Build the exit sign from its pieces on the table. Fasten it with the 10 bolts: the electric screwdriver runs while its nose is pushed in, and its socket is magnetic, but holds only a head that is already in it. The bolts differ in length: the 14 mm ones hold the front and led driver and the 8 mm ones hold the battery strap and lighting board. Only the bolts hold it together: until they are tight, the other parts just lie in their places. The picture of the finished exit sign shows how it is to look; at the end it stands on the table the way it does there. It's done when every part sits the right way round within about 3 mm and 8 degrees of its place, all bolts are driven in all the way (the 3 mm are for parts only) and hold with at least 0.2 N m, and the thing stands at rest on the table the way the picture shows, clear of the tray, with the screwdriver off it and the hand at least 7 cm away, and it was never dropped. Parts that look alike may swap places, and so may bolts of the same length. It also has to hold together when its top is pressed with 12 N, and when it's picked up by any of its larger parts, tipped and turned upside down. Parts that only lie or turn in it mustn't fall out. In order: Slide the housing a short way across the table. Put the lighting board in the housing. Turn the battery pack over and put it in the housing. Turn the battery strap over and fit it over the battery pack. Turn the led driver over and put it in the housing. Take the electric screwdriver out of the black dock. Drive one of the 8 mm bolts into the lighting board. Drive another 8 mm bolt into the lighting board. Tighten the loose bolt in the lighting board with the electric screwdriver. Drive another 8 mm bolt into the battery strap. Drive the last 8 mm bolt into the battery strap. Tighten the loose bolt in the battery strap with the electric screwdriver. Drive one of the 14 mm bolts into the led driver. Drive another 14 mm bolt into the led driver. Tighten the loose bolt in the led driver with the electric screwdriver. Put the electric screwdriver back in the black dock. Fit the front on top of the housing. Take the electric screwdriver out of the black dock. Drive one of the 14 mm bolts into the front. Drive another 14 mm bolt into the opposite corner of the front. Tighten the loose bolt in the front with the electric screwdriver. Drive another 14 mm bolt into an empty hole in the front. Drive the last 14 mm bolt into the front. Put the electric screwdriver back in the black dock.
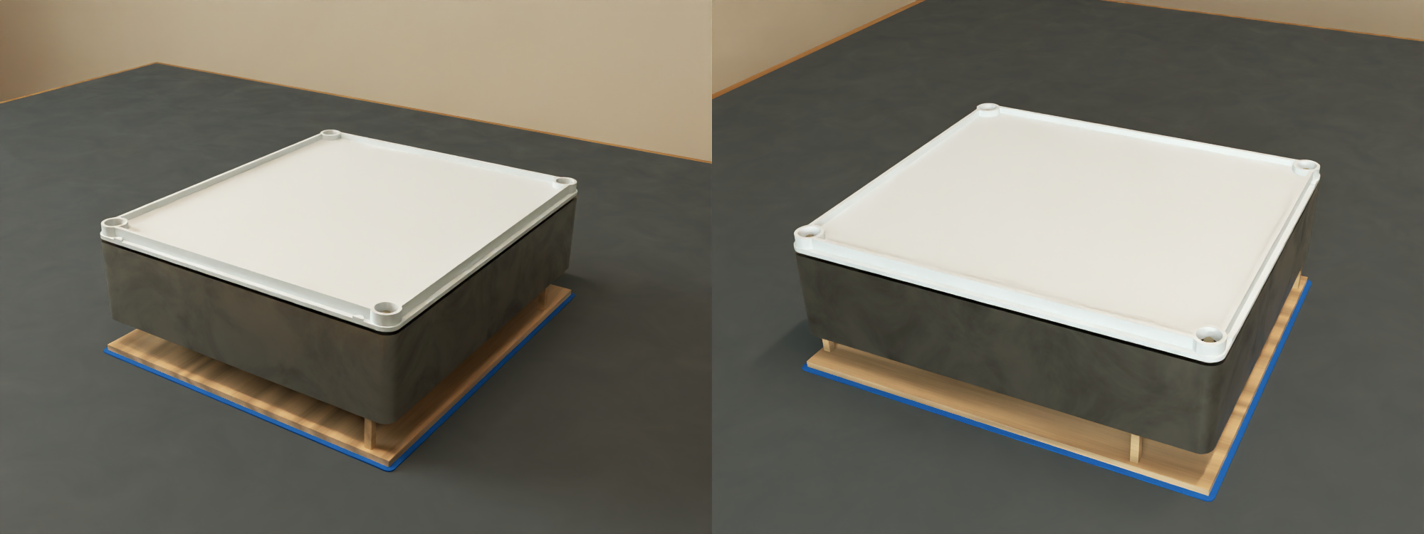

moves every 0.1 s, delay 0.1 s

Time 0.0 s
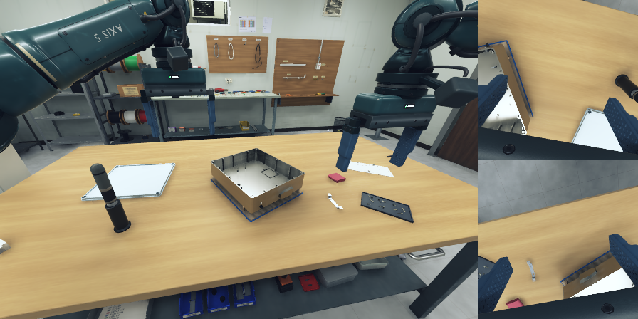C527 R564540321500600499401500484110e612496264 L470531340500600500401500485110e427509288 E491527

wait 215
R500497500 L500497500
R500491500e500491500 L500491500e500491500
R500482500e500481500 L500482500e499482500
R500476500e501474500 L500475500e499474500
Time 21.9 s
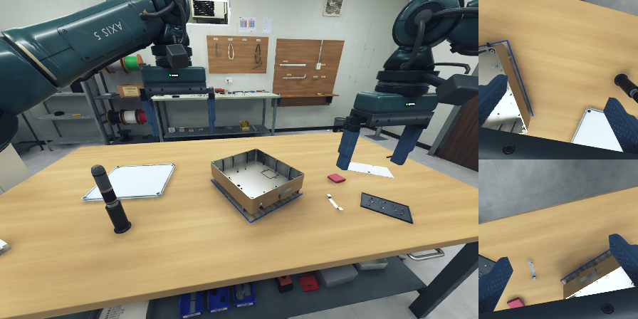C527 R564540321500600499401500484110e611497264 L470531340500600500401500485110e428510288 E491527

R500473500e501472500 L500473500e499472500
R500473500e501472500 L500473500e499472501
R500476500e502474501 L500476500e498476501
R500483500e502480501 L500483500e498482502
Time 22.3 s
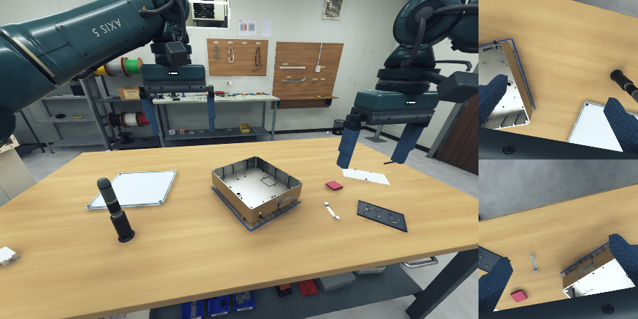C527 R564539321500600499401500484110e611496264 L470530340500600500401500485110e428509287 E491527

R500491500 L500492500
R500498500
hold
hold
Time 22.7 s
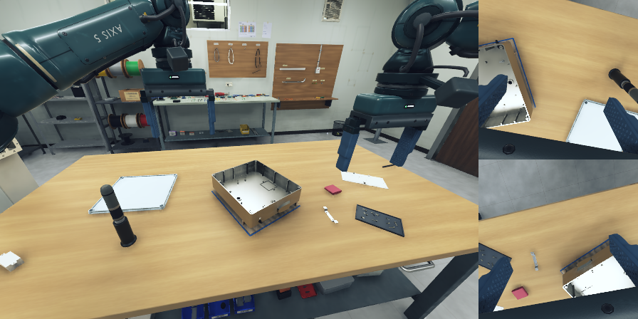C527 R564540321500600499401500484110e612495264 L470531340500600500401500484110e427509288 E491527

hold
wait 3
R501500500
R503500500500501500500
R505499500500503501500
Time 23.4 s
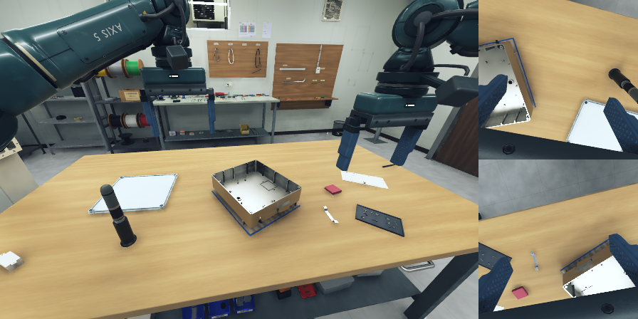C527 R564540321501600499401500484110e612495264 L470531340500600500401500485110e427509288 E491527

R508499499501505501500
R511499498501507501500e506501491
R514499498501508501500
R516499498501510502500e508503488
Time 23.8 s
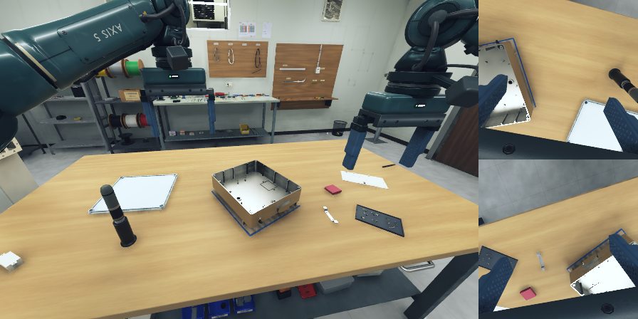C527 R568540320499600500400499492110e613497261 L470531340500600500401500485110e427510288 E491527

R518500497501511502500
R520500496502513503500e510508484
R522501496501514504500
R522502495501514504500e511511483
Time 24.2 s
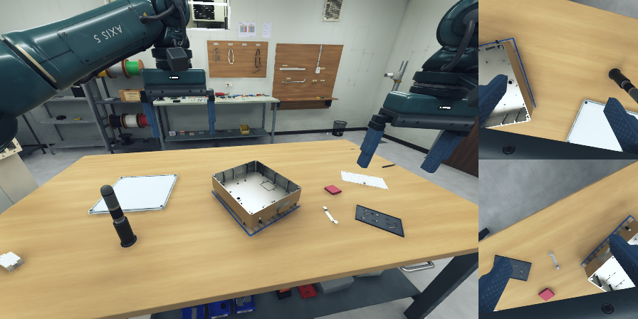C527 R575540319495600503401495509110e618499256 L470531340500600500401500484110e427509288 E491527

R522505495500515505500e511512483
R521506494500516506500
R521508493500516506500e513518484
R520511494499516507500
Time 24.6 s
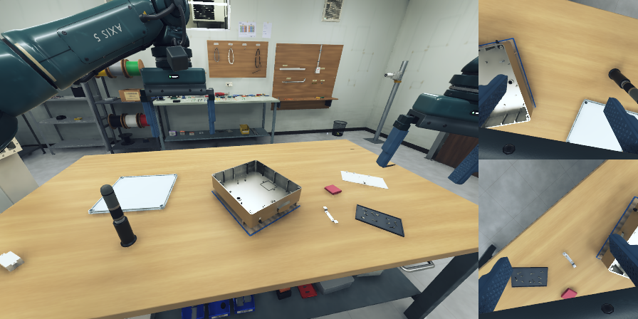C527 R585542317488599505406487531110e623506249 L470531340500600500401500484110e427509288 E491527

R517513494498516508500e512521487
R513515495497515508500
R510516495497515508500e510525492
R506518497497514509500e510529495
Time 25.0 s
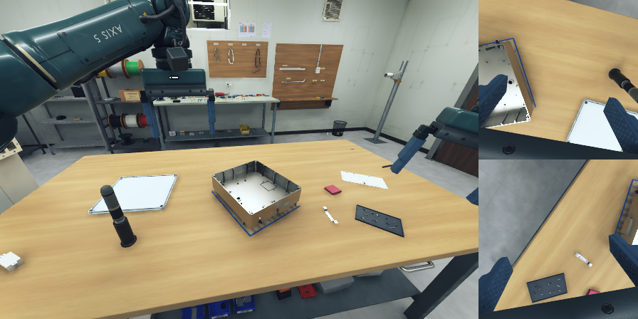C527 R591548314478597506417478552110e628515243 L470531340500600500401500485110e427509288 E491527

R502519499496512509500e509530499
R497519500495511509500e508528503
R493519501494510508500e506528506
R489519503494509508500e505527510
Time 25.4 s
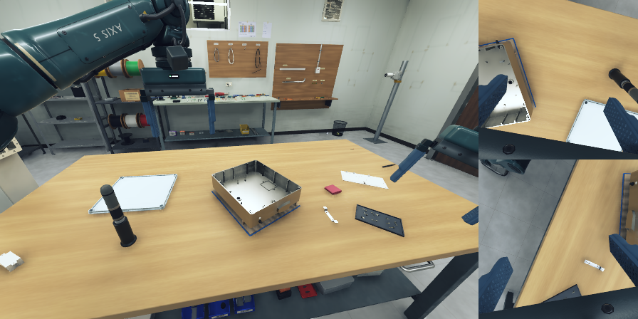C527 R591556314466594506432471567110e632527242 L470531340500600500401500485110e427510288 E491527

R486518504494508507500e503526514
R481515506494506506500e501521517
R479514506493505504500
R477511507494504503500
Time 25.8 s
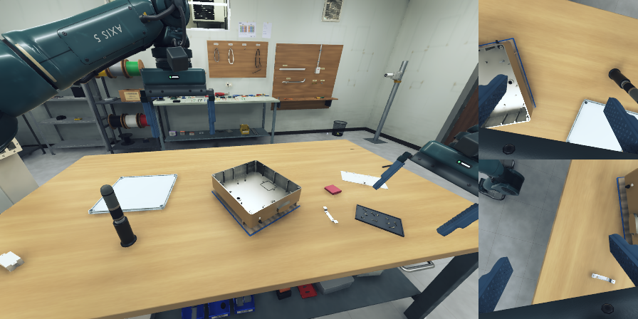C527 R585563316457590501442472576110e633537247 L470531340500600500401500484110e427509288 E491527

R476509507494503501500
R475507506494503500500e495511525
R475505506495503498500e494505524
R476504505496502497500e494499523 Le501500500
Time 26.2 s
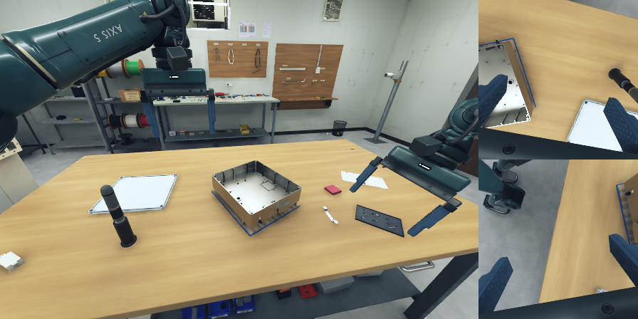C527 R575567319456590495446478582110e632544257 L470532340500600500401500485110e427510288 E491527

R478502505496502495500
R478497505496503493500e491490526
R476493506496503491500e489480527 Le501499500
R480497504498503491500
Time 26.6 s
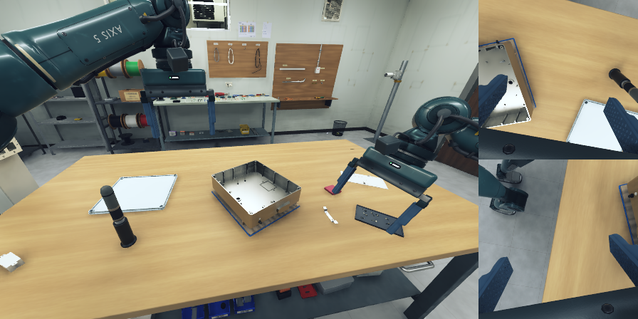C527 R565568321463593492448487584110e629544266 L470532340500600500401500485110e427510288 E491527

R487498503499504491500e491485516
R490496503499504491500e492480513
R492496502500504491500 L500500500
R495496502501505491500e493483509
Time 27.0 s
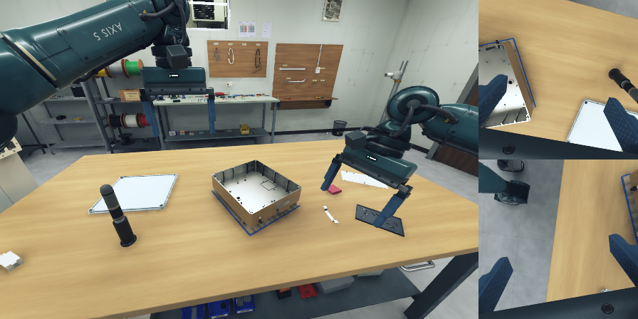C527 R560566322475596492451495587110e625535274 L470531340500600500401500485110e427509288 E491527

R497496502501505492500e493481506
R498495502501505492500e493481504
R500496502501505492500e493484504
R501496502502505493500e495485502
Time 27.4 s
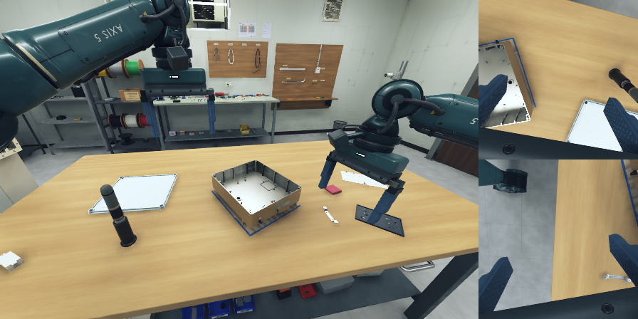C527 R559564323487599494457499590110e622528277 L470531340500600500401500484110e427509288 E491527

R502496501502505494500
R502496501502504494500e496487500
R502497502502504495500
R502496501502503496500e496490499
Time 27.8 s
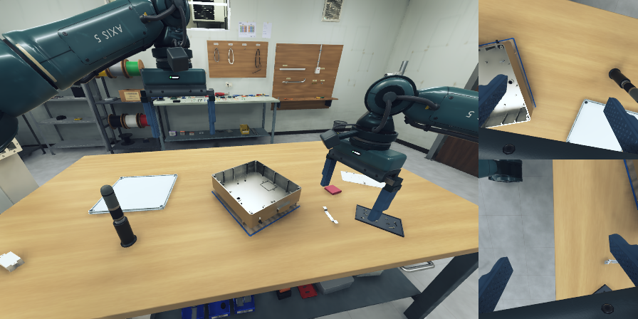C527 R560563323496600498464500593110e620523278 L470531340500600500401500484110e427509288 E491527

R502498501501502497500
R502498500500502498500
R501499500500501499500
hold
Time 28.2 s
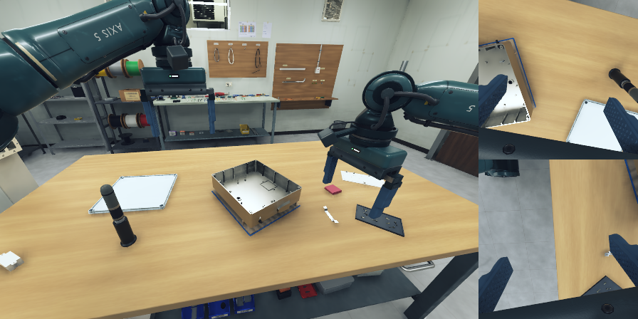C527 R561562324499600499467501594110e619519278 L470531340500600500401500485110e427509288 E491527

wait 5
E493505
E471520
E443540
E423554
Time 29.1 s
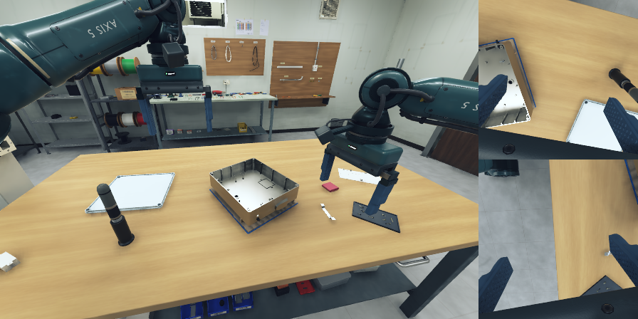C528 R558561326499600499464500593110e617519282 L467530339500600500402500481110e425509286 E489529

E425553
E448537
hold
hold
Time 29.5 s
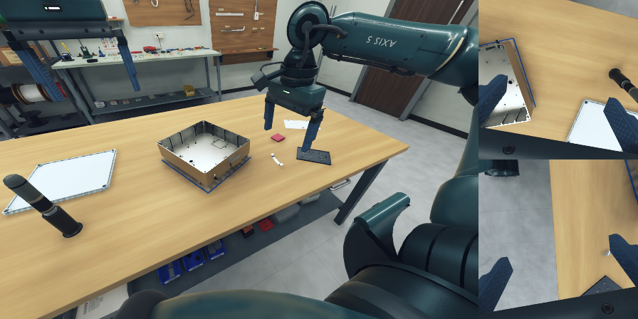C540 R526556339500600499438500579110e596514315 L435525326500600500411500454110e411504263 E472541

hold
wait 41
E501500
E514500
E541501
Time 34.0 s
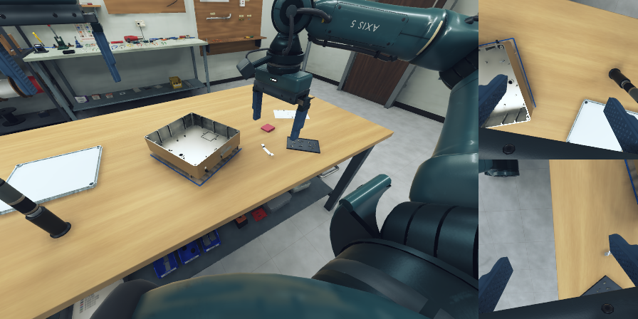C542 R522555341500600499436500576110e593513318 L431525324500600500413500451110e410503260 E470542

E576503
E609504
E633505
E643505
